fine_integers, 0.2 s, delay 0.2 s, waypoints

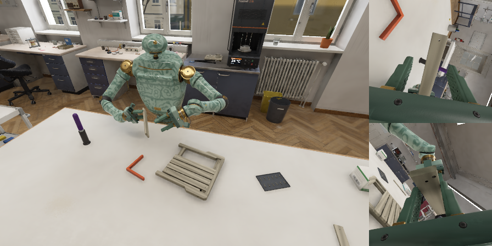R 464 50 228, 12 93 35, 21 -37 91, 33. L 578 216 255, 45 -79 -42, 21 -37 91, 58. Base. Camera 1274 558 823, -78 -23 -58, -29 96 0
46382,5020,22775,-3420,-17007,-24898,3255,57762,21558,25531,19527,5187,3339,5760,0,0,0

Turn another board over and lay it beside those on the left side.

46618,7066,22331,-3441,-17085,-24959,2276,57788,21565,25540,19590,5242,3340,5760,13,62,-8
